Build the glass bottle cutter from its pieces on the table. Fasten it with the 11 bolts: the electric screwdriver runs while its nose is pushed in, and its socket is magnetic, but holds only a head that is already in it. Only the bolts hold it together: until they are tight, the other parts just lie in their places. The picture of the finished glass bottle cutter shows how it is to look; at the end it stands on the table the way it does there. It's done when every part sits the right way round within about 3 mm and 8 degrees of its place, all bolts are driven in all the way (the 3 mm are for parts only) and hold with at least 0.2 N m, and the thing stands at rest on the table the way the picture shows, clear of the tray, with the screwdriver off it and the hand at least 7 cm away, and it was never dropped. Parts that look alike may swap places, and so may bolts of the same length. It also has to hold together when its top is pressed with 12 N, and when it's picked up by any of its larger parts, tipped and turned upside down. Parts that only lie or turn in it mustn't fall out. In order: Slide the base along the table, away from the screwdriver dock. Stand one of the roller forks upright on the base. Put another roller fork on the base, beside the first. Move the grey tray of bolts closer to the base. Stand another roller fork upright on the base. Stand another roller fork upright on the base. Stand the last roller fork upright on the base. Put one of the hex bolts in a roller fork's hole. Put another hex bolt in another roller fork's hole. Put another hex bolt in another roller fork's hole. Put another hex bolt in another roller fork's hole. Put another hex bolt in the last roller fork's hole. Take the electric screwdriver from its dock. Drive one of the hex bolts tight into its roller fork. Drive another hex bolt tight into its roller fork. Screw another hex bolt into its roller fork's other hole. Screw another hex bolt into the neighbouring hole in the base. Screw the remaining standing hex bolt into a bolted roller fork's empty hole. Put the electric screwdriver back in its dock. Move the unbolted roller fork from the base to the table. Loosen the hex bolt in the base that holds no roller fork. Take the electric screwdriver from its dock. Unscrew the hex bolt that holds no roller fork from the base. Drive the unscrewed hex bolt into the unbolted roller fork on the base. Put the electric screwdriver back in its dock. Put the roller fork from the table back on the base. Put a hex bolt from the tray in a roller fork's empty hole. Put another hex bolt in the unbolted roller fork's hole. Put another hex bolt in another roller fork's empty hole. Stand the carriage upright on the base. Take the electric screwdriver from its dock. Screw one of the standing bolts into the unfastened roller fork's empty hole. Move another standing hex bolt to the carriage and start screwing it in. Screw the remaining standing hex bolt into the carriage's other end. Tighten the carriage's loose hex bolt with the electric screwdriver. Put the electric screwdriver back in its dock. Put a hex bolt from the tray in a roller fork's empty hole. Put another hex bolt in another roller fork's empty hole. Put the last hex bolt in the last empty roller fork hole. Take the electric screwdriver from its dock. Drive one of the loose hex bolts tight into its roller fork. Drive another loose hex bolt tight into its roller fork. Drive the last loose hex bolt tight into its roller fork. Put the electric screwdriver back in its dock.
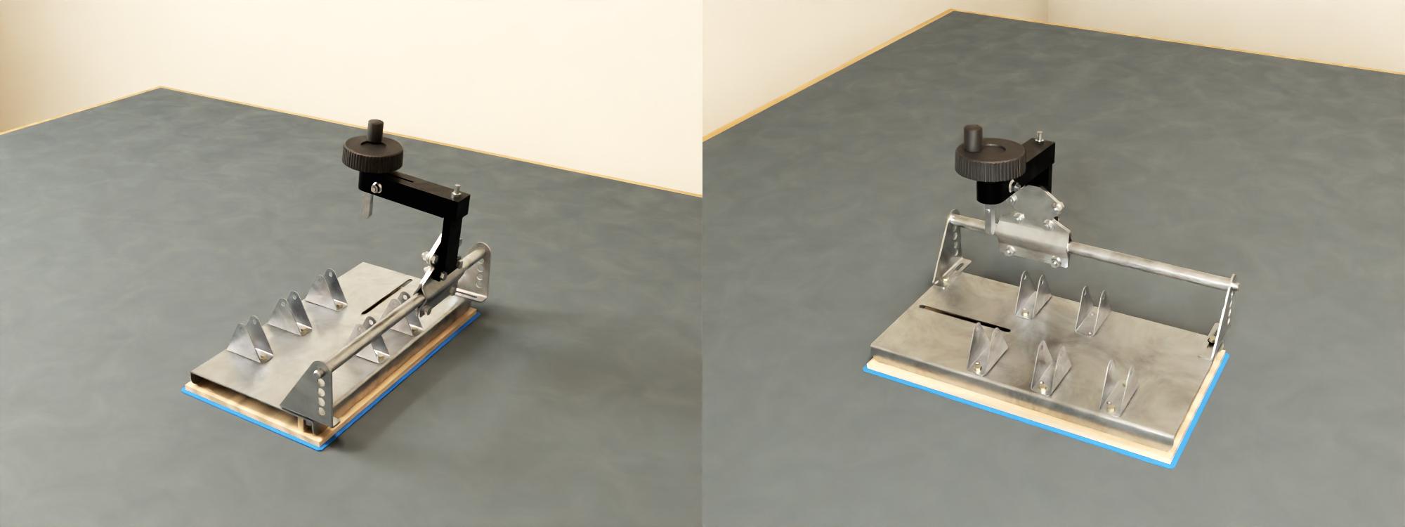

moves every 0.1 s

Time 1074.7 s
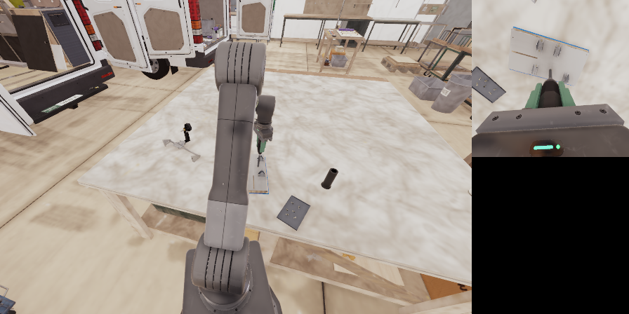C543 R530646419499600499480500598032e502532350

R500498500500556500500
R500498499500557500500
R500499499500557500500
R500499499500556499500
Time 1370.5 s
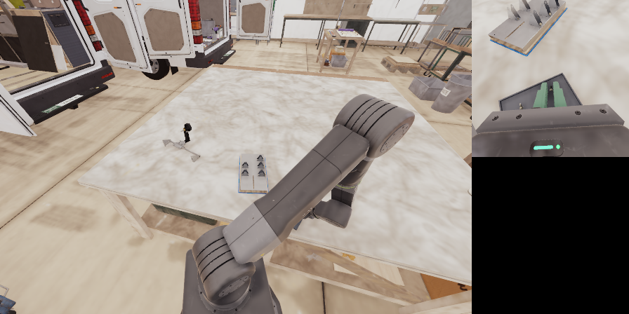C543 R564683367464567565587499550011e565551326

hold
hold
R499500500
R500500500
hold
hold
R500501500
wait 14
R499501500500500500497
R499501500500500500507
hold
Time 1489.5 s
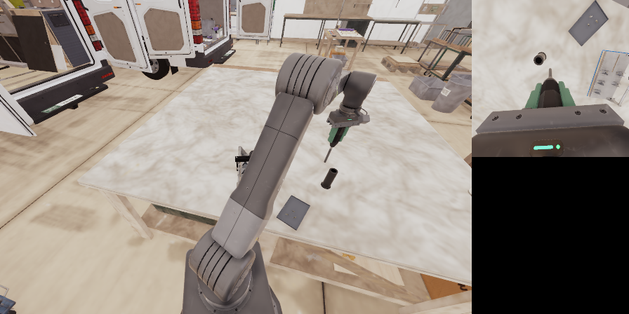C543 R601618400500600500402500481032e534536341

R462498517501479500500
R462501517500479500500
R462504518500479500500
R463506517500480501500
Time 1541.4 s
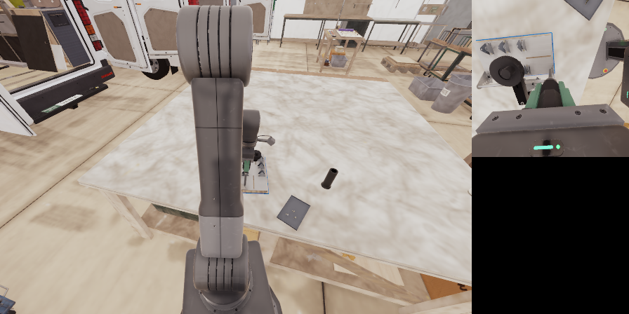C543 R511644386499600500495500400032e492518325

hold
R500499499
hold
hold
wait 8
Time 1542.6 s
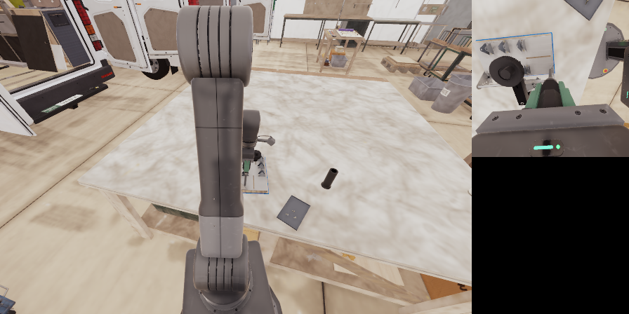C543 R511644386499600500495500400032e493518325

hold
hold
hold
hold
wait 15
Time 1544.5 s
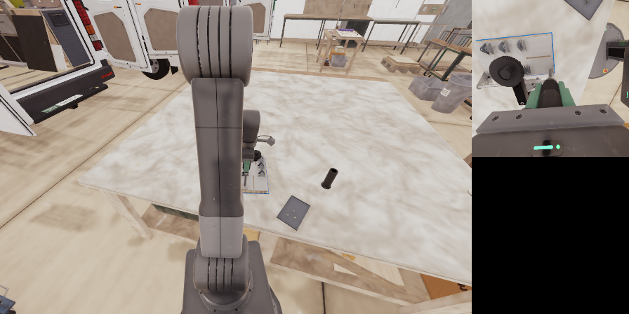C543 R511644386499600500495500400032e493518325

hold
hold
hold
hold
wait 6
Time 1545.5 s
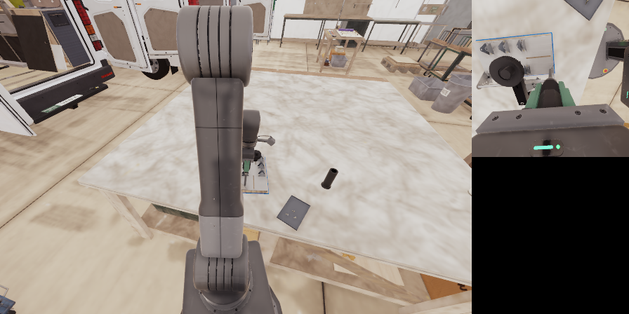C543 R511644386499600500495500400032e493518325

hold
hold
hold
hold
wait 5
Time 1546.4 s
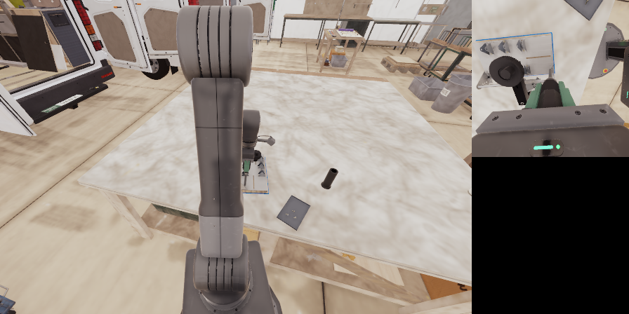C543 R511644386499600500495500400032e493518325

hold
hold
hold
hold
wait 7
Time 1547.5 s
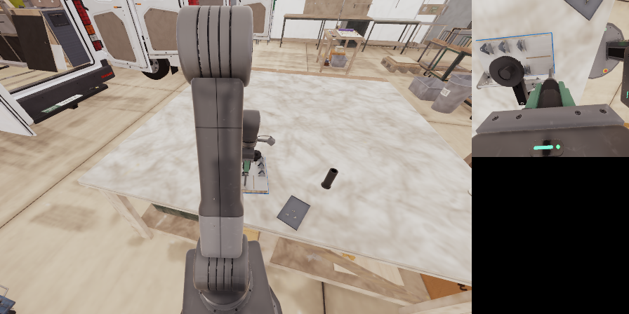C543 R511644386499600500495500400032e493518325

hold
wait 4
R500501499
R500503498
R500504497
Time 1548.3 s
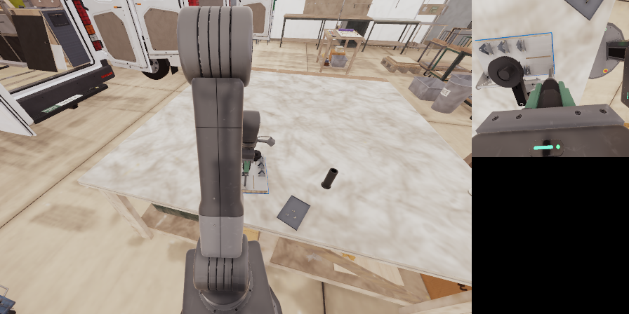C543 R511645386499600500495500400032e493518326

R500503496
R500502497
R500501499
R499500500
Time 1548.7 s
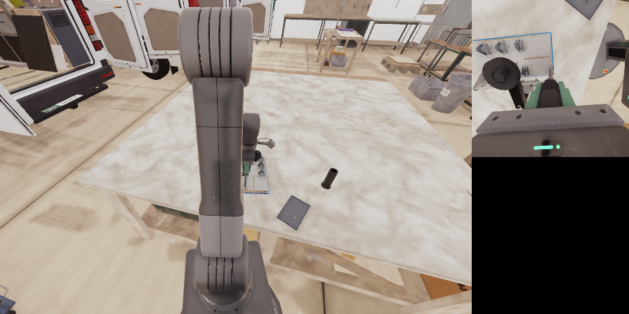C543 R511647385499600500495500400032e493518327

hold
R499499498
R500499497
R501499497
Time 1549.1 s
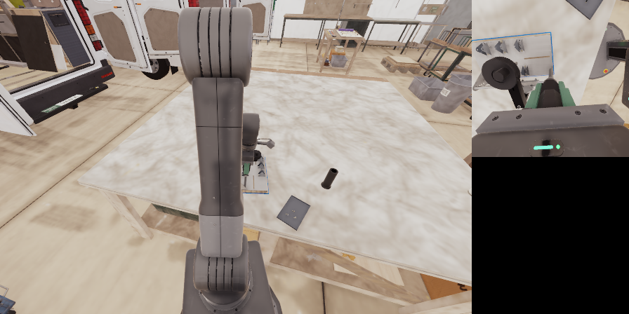C543 R511647385499600500495500400032e493518326

hold
R501499500
R501499501
R500499501
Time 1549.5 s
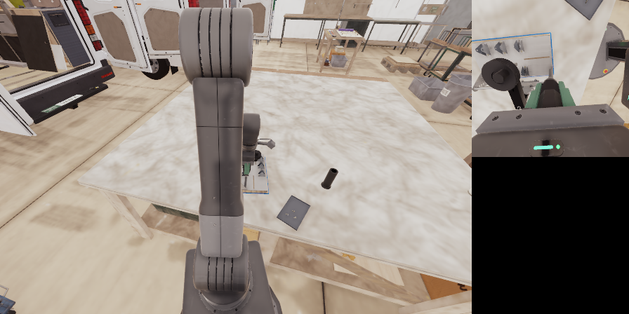C543 R511647385499600500495500400032e493518327

R499499501
R498499500
R498499499
R498499498
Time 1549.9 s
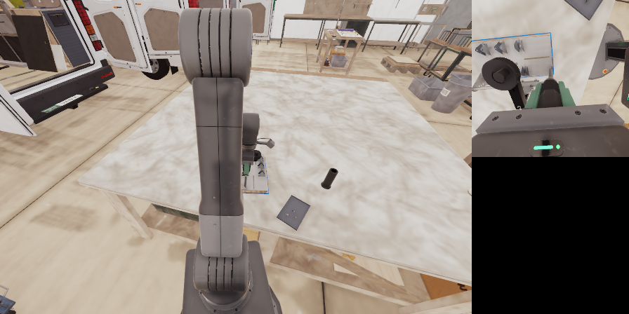C543 R511647385500600500495500400032e492518327

R499499497
R501500498
R502500498
R502500500
